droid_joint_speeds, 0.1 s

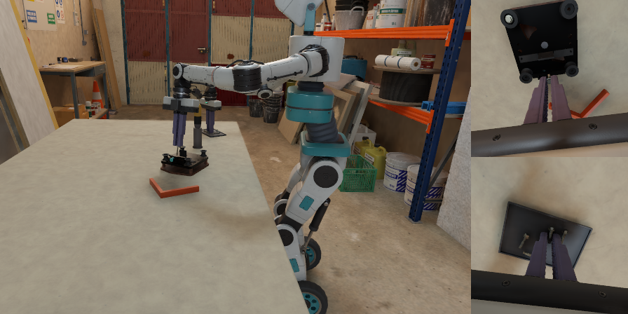R joints 46 26 -42 76 46 -100 158, 531 -235 15, 0 0 -100, 77 -63 0, 10. L joints 77 49 -81 87 -108 93 -69, 522 348 113, 3 19 -98, -96 27 2, 7. Torso joints 358. Base. Camera 131 1553 491, 13 -94 -32, -99 -15 4

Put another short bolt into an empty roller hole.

[0.00, 0.00, 0.00, 0.01, 0.00, -0.01, 0.01, 1.00, -0.04, 0.15, 0.15, -0.13, 0.30, -0.13, -0.29, 1.00, 0.000, 0.000, 0.000, 0.00]
